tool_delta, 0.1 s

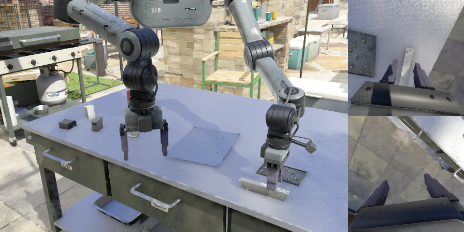R -89 405 789, 0 100 0, 98 0 20, 94. L 289 551 856, -1 100 0, -54 0 -84, 43. Base. Camera 601, -1 36 93, 100 3 0

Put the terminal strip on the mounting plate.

R500500500 L499502522499500501500
